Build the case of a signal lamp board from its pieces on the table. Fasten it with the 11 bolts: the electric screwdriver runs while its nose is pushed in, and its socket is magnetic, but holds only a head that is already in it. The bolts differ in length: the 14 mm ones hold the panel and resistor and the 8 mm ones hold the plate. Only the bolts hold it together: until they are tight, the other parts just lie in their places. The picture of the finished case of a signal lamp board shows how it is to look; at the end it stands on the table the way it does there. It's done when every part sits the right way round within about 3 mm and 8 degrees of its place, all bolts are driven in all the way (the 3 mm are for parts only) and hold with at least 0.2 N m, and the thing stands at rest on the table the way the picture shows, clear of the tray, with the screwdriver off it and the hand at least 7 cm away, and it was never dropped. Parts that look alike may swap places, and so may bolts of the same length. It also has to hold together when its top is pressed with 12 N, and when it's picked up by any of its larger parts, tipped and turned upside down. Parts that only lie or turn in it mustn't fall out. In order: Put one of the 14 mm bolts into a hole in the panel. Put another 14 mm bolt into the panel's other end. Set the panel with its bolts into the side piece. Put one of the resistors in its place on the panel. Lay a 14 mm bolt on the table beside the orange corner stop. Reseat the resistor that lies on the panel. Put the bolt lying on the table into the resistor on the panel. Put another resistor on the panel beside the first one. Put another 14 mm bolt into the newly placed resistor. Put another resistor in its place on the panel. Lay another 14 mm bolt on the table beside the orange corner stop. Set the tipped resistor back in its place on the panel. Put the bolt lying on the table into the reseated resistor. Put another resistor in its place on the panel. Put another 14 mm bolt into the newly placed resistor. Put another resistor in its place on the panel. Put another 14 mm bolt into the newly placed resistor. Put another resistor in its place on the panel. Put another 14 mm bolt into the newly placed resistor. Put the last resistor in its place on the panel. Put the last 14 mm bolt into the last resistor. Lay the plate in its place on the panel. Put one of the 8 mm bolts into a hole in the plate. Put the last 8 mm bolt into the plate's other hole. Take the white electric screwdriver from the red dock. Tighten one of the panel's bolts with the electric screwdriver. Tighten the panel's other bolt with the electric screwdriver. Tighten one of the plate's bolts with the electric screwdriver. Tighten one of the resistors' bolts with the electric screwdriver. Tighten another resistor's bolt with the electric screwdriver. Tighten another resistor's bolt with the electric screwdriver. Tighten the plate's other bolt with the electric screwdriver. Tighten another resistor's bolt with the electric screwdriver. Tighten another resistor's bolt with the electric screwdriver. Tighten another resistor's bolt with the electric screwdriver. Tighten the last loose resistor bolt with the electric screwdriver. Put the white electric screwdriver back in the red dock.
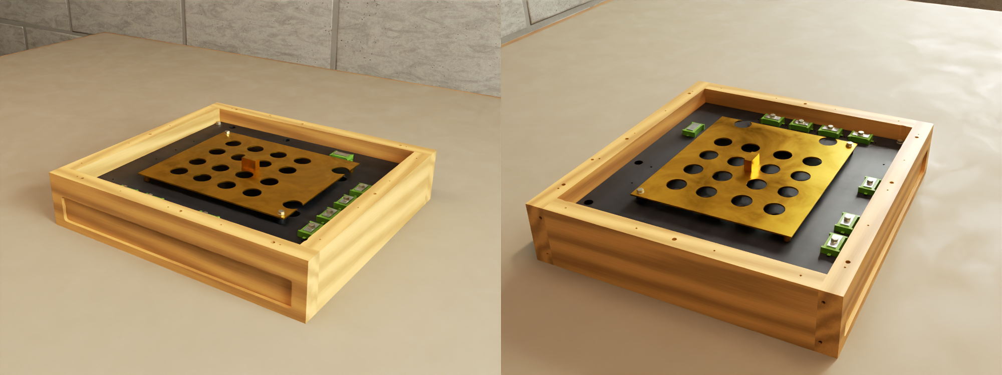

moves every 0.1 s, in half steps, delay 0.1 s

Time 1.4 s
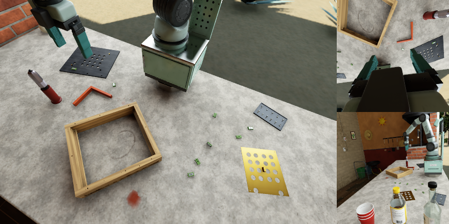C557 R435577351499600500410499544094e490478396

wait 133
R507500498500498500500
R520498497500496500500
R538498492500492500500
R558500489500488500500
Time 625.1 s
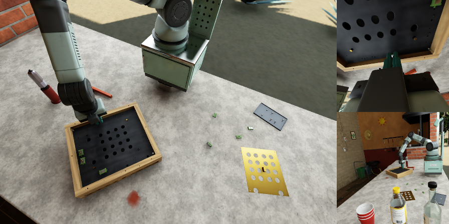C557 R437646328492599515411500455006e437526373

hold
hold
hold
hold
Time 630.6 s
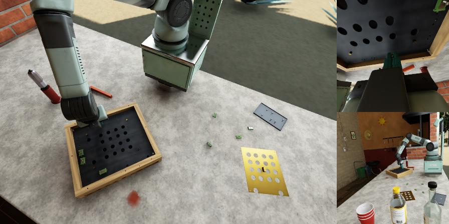C557 R437647327485594530410500456006e442530362

hold
hold
hold
hold
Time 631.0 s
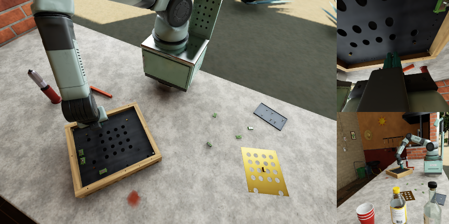C557 R437647326484594530410499456006e442531362

hold
hold
hold
R500500503
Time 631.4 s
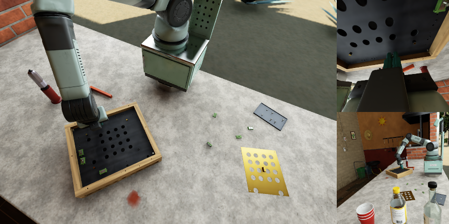C557 R437647326484594530410499456006e442531362

R500496503
R500494500499500499500
R500490500493500496500
R500484500483500492500
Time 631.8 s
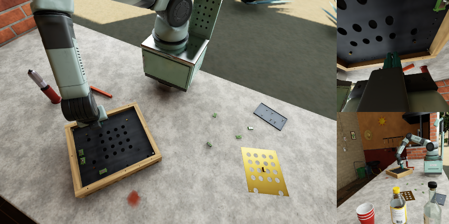C557 R437646327485594530410500456006e442530363

R501482499477500489500
R501484499477500489500
R500486500481500490500
R500492500490500493500
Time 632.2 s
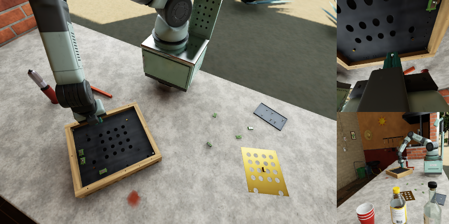C557 R437643327491598516410499456006e439525372

hold
R501500499499500499500
hold
hold
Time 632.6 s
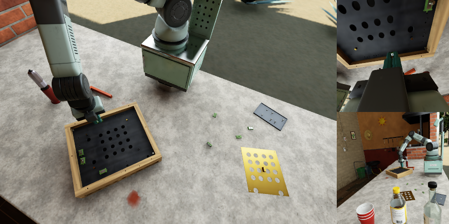C557 R437642327494599511410500456006e438524375

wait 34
R499496501
R499484501
R500476508493500496500
R500478528477502483500
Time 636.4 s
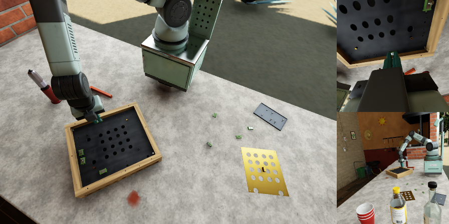C557 R437640327494599511410500456006e438523376

R501486545461504474500
R500494555450504471500e452512665
R502504558446504470500
R505512561442506471500
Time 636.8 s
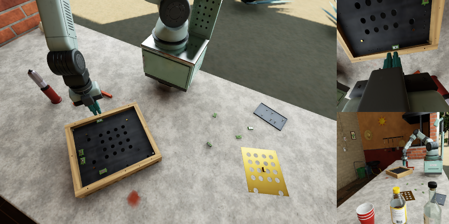C557 R437637335510598486410503457006e431521400

R508520558440506473500
R508532555439506477500
R507544551443508481500e535692697
R506556537459506488500
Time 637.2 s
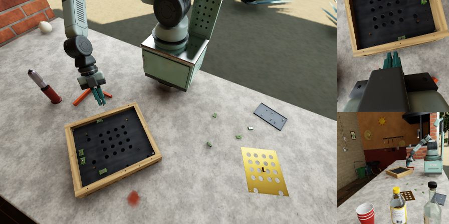C557 R438642348526579444408502460006e427547446

R506560525473504493500
R504548513486502497500
R503530506496500499500
R503516503
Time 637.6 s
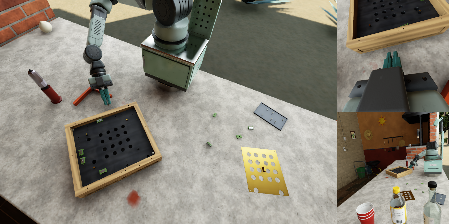C557 R439653354528562427407499463006e436577467

R500508503500500500500
R499504501
hold
hold
